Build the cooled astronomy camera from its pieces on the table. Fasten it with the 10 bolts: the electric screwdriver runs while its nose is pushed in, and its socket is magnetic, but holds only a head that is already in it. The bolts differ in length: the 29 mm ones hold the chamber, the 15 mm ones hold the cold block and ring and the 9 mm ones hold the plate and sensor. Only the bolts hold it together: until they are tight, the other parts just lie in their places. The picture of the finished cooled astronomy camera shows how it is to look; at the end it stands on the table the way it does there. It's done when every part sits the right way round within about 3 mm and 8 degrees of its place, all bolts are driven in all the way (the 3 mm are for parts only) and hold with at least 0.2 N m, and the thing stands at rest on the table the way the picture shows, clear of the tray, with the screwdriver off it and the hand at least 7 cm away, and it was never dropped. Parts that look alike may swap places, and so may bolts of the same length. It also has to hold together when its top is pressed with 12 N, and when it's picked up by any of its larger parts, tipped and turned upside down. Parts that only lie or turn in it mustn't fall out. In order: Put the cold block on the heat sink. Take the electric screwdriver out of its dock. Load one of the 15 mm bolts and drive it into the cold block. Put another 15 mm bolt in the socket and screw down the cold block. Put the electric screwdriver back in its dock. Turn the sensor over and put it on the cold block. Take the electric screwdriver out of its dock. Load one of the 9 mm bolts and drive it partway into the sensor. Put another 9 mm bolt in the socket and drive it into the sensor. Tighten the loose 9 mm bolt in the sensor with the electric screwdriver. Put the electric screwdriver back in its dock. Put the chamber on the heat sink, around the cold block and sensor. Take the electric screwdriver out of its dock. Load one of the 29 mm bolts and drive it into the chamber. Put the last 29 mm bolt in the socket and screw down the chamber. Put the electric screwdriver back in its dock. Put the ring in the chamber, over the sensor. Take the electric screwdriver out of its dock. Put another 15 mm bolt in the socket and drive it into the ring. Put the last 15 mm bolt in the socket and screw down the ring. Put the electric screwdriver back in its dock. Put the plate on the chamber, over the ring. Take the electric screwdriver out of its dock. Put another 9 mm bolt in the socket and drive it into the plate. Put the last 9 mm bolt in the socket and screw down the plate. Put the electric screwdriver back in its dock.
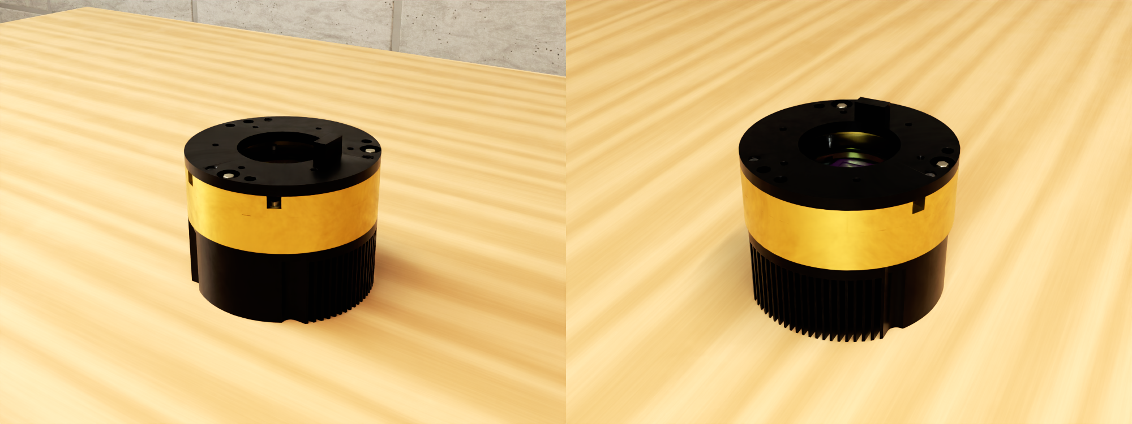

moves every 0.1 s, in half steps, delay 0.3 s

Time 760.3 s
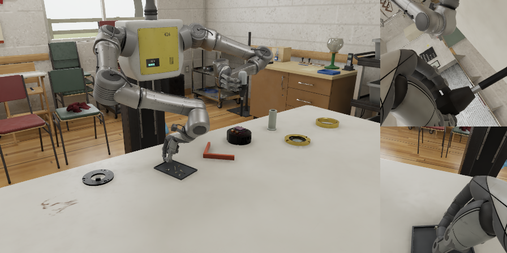C520 R472643532463591483459500591000t519545622i520556623m507548568r489547560e426563521 L552577572570512430571498570027t515472634i525430635m507429635r489429631e595564685

Rt501507497 Lt495469489
Rt501508497 Lt495469489
Rt501508497 Lt495469489
Rt501507497 Lt495469489
Lt495469489
Lt495469489
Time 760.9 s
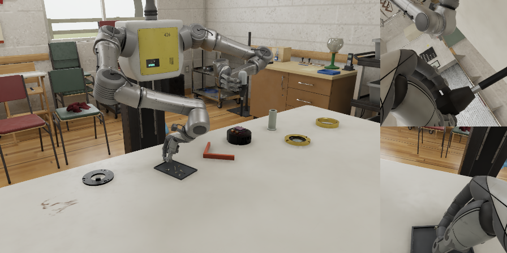C520 R472643532462591483459500591000t519545622i520556623m507548568r489547560e426563521 L552577572570512430571498570027t515472634i525430635m507429635r489429631e595564685

Lt495469489
Lt495469489
Lt495469489
Lt495469489
Lt495469489
Lt495469489
Lt495469489
Lt495469489
Lt495469489
Lt495469489
Lt495469489
Lt495469489
Lt495469489
Lt495469489
Lt495469489
R498496500 Lt495469489
R498492500500502500500e507486497 Lt495469489
R500488500500504498500 Lt495469489
R500486498500508498500e505476495 Lt495469489
R501484496498514498500 Lt495469489
R501482494498518500500 Lt495469489
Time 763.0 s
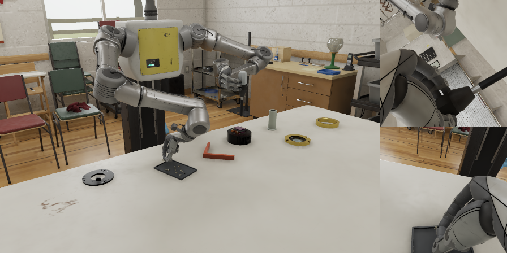C520 R472642532462591484460500592000t519545622i520556623m507548568r489547560e426561521 L552577572570512430571498570027t515472634i525430635m507429635r489429631e595564685

R503482494500522498500 Lt495469489
R505482491500526498500 Lt495469489
R507484491498530498500 Lt495469489
R507486491498532498500 Lt495469489
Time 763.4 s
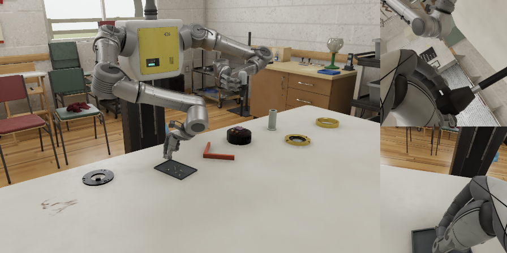C520 R473639531461591487470501595000t519545622i520556623m507548568r489547560e425558520 L552577572570512430571498570027t515472634i525430635m507429635r489429631e594564686

R507486491500532500500t501507496 Lt495469489
R506486489500532500500t501507496e490492496 Lt495469489
R508486487500534500500t501507496 Lt495469489
R508486489500534500500t501508497 Lt495469489
